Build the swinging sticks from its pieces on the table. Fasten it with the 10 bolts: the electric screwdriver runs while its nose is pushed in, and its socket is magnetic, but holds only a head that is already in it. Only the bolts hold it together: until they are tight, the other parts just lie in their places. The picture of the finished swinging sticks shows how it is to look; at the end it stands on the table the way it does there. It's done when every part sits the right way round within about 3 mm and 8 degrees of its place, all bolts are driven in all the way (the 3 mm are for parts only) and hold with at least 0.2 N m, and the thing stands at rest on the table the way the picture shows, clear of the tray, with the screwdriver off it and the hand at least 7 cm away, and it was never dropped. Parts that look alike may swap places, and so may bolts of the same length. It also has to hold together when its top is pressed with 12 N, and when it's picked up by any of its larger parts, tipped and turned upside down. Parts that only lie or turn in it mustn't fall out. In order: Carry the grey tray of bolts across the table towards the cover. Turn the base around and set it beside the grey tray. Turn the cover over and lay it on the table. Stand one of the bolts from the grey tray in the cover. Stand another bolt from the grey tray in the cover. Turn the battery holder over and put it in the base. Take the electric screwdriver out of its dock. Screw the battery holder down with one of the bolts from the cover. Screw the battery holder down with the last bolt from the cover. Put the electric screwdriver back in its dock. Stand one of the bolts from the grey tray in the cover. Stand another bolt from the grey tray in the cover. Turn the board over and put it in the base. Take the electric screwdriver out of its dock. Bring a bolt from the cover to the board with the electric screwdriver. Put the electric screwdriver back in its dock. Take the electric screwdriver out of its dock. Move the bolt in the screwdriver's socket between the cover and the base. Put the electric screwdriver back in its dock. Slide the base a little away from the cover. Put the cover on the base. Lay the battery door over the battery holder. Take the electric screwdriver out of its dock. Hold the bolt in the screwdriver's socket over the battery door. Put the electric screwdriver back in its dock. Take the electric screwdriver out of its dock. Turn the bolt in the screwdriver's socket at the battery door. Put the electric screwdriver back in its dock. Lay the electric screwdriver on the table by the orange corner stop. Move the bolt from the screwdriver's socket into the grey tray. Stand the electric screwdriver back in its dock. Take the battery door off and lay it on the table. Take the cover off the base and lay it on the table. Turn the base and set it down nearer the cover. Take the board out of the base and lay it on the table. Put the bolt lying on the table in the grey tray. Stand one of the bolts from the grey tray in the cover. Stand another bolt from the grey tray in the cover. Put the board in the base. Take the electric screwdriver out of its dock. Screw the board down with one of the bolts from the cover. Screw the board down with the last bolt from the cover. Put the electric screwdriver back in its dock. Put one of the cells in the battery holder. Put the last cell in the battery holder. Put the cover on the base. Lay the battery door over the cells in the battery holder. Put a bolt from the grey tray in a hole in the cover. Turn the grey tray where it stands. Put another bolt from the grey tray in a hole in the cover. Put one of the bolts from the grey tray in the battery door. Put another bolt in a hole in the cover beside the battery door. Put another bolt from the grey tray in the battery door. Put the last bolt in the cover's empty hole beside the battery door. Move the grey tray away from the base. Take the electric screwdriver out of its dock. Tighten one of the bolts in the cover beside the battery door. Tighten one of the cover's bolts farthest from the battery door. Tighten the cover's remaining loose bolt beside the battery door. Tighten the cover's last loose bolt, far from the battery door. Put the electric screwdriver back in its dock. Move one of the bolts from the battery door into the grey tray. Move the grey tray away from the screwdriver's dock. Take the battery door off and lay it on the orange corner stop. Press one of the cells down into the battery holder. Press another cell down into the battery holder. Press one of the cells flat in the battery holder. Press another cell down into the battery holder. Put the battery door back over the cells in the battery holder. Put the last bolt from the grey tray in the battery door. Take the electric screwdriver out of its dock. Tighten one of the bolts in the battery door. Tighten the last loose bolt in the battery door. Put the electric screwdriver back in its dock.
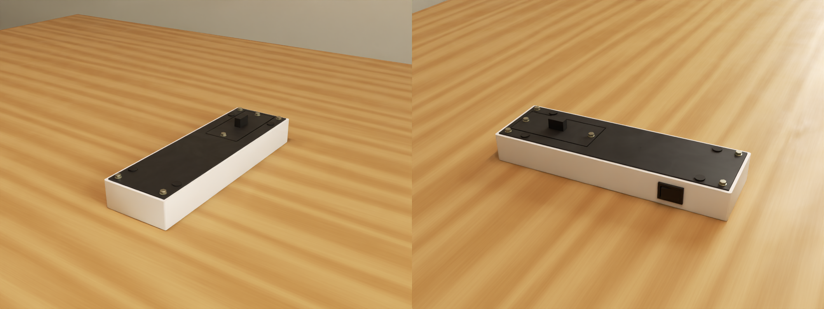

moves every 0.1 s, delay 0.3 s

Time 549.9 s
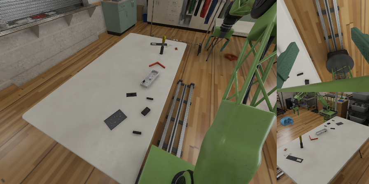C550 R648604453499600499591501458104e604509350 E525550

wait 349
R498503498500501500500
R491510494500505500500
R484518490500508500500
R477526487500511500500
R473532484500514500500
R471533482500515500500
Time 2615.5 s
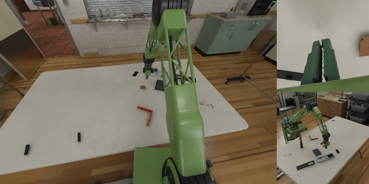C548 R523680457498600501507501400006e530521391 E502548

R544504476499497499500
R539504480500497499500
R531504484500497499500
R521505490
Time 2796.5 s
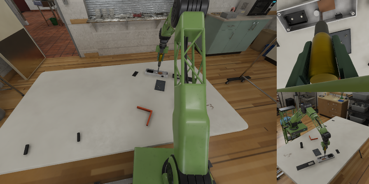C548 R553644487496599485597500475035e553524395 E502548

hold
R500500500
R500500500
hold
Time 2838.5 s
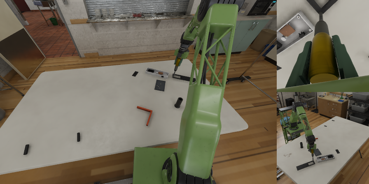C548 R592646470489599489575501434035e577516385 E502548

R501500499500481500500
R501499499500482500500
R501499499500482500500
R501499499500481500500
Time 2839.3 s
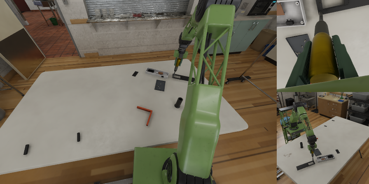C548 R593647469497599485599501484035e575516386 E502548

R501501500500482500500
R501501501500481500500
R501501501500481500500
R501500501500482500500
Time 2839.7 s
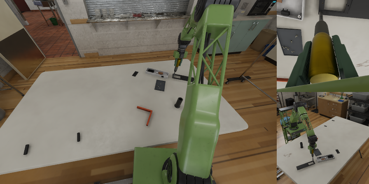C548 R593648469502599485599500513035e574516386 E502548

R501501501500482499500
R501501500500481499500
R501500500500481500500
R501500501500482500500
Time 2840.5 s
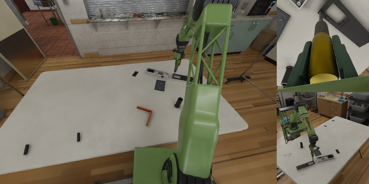C548 R594649470510599489576500565035e572516386 E502548

R501495500
R501493500
R500492500
R499492500
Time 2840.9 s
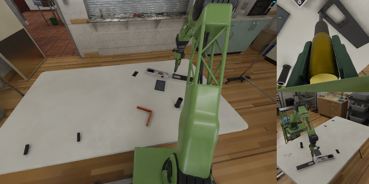C548 R594648470510599489574500567035e572515385 E502548

R499491500
R498489502
R496489504
R495491504
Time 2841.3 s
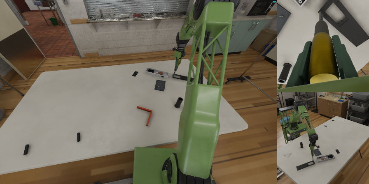C548 R594645470510599489574500567035e572514384 E502548

R497493503
hold
hold
hold
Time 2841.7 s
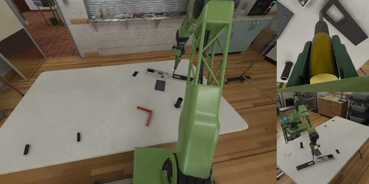C548 R593641471510599489574500567035e570513383 E502548

hold
hold
hold
hold
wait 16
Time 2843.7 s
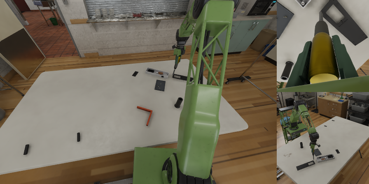C548 R592640471510599489574500567035e570513383 E502548

hold
hold
hold
hold
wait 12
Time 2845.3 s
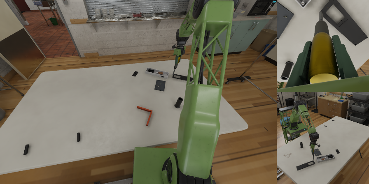C548 R592640471510599489574500567035e570513383 E502548

hold
hold
hold
hold
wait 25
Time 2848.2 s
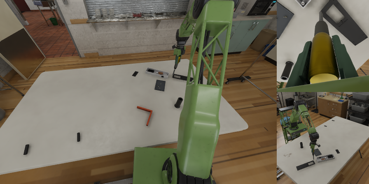C548 R592640471510599489574500567035e570513383 E502548

hold
hold
hold
hold
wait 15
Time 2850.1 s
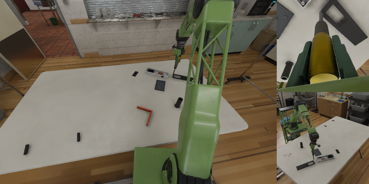C548 R592640471510599489574500567035e570513383 E502548

hold
hold
hold
hold
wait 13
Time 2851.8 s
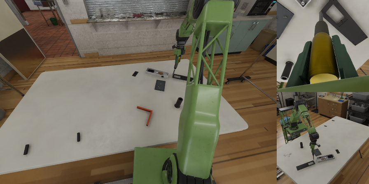C548 R592640471510599489574500567035e570513383 E502548

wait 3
R497495502500502500500
R491486508500507500500
R483480514501513500500
R475480519501519501500
R470484523500523501500
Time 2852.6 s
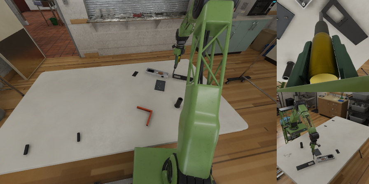C548 R591639472510599489576500565035e570513383 E502548

R467492528500526500500
R466502528500526500500
R470510524500523500500
R477515518500519500500
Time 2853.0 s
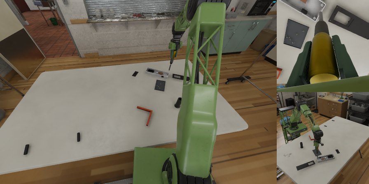C548 R580631481505599487592500538035e565515386 E502548

R485514511500513500500
R493510505500507500500
R497504502500503500500
R499501501500501500500
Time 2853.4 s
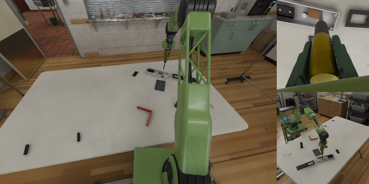C548 R568636491501599485600500506035e560524394 E502548

R500500501
hold
hold
hold
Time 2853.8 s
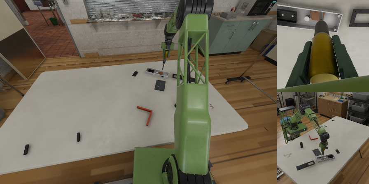C548 R566638492500599485600500502035e559526396 E502548

hold
hold
hold
hold
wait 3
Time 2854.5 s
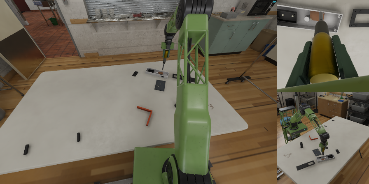C548 R566638492500599485600500502035e559526396 E502548

hold
hold
hold
hold
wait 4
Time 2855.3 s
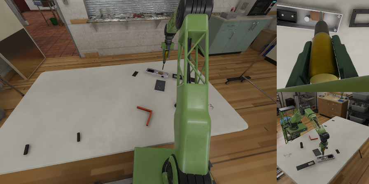C548 R566638492500599485600500502035e559526396 E502548

hold
hold
hold
hold
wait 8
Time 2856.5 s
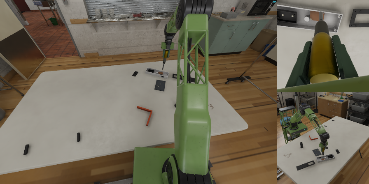C548 R566638492500599485600500502035e559526396 E502548

hold
hold
hold
hold
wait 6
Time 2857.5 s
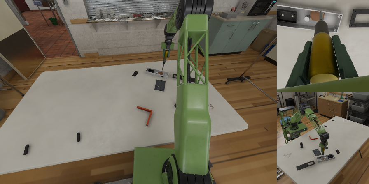C548 R566638492500599485600500502035e559526396 E502548

hold
hold
hold
hold
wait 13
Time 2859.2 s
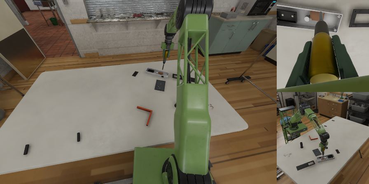C548 R566638492500599485600500502035e559526396 E502548

hold
hold
hold
hold
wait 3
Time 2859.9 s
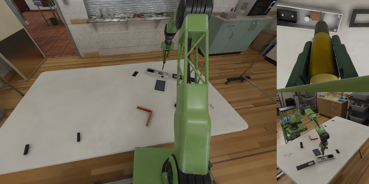C548 R566638492500599485600500502035e559526396 E502548

hold
hold
hold
hold
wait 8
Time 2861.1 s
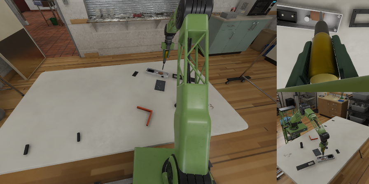C548 R566638492500599485600500502035e559526396 E502548

hold
hold
hold
hold
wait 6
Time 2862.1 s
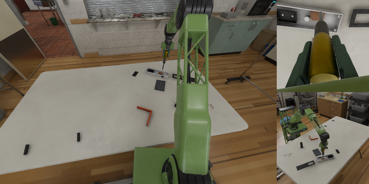C548 R566638492500599485600500502035e559526396 E502548

hold
hold
hold
hold
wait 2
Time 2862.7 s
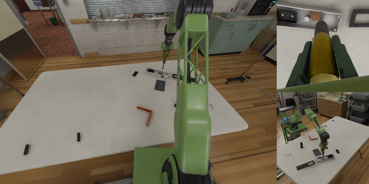C548 R566638492500599485600500502035e559526396 E502548

hold
hold
hold
hold
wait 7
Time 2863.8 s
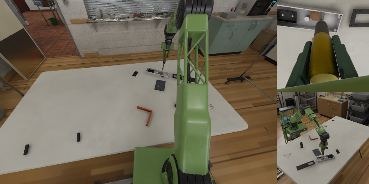C548 R566638492500599485600500502035e559526396 E502548

hold
hold
hold
hold
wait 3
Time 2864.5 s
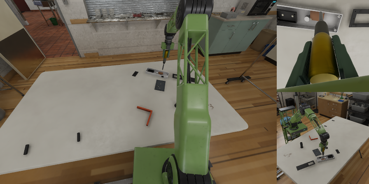C548 R566638492500599485600500502035e559526396 E502548

hold
hold
hold
hold
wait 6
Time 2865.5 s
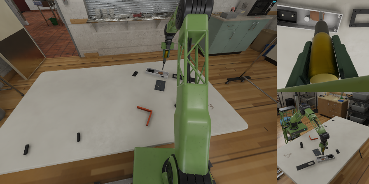C548 R566638492500599485600500502035e559526396 E502548

hold
hold
hold
hold
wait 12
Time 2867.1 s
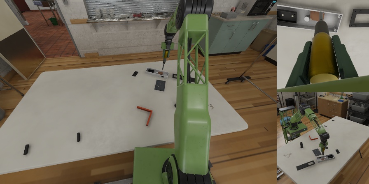C548 R566638492500599485600500502035e559526396 E502548

hold
hold
hold
hold
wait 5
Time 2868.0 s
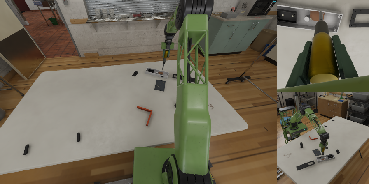C548 R566638492500599485600500502035e559526396 E502548

hold
R501499498
R503500495
R504501494
R504502494
R503501496
R501499498
R500499499
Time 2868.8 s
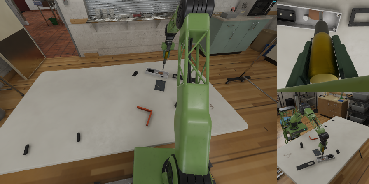C548 R567639491500599485600500502035e560525396 E502548

hold
hold
hold
hold
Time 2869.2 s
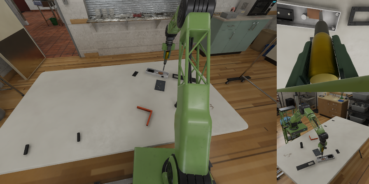C548 R568640489500599485600500502035e560525395 E502548

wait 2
R500503500
R501508500
R501509500
R501507499
